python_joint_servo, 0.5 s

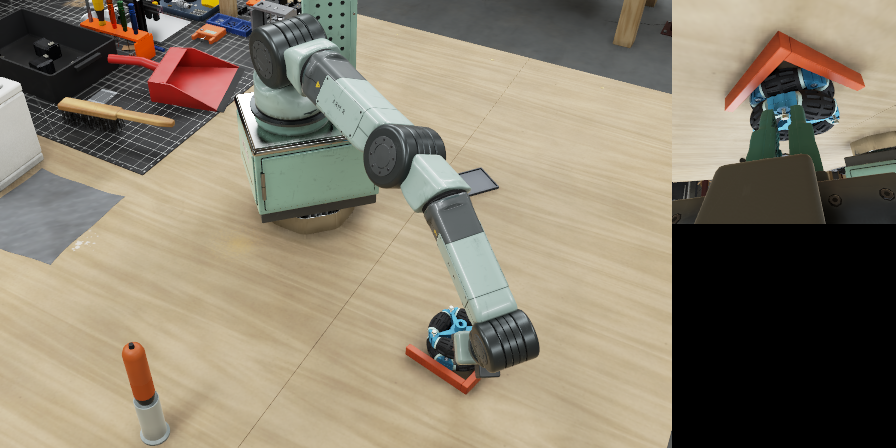R joints -19 87 -24 31 37 99 17, 534 147 80, -56 13 -82, -22 -97 0, 13. Camera 1254 -290 1082, -72 20 -66, 27 96 0
arm.servo_j([-0.325, 1.511, -0.419, 0.538, 0.650, 1.727, 0.292])
arm.gripper.move(0.013)

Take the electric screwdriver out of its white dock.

arm.servo_j([-0.322, 1.244, -0.471, 0.900, 0.575, 1.628, 0.165])
arm.gripper.move(0.056)
